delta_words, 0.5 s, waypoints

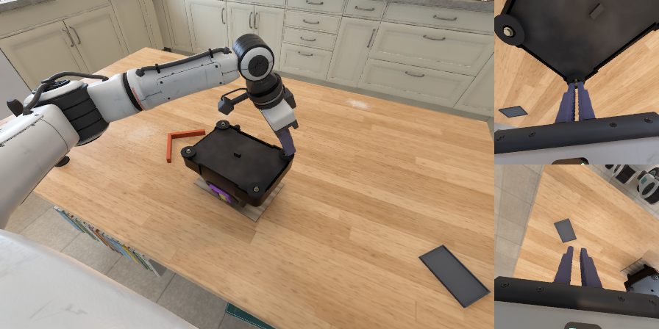R 403 274 104, 2 97 25, -100 0 8, 16. L 105 409 439, 37 92 12, -32 1 95, 7. Base. Head 25 47. Camera 562, 0 73 68, 100 0 0

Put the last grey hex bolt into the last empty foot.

R right 0 L down 3 tipaway 0 close 7 B500500500
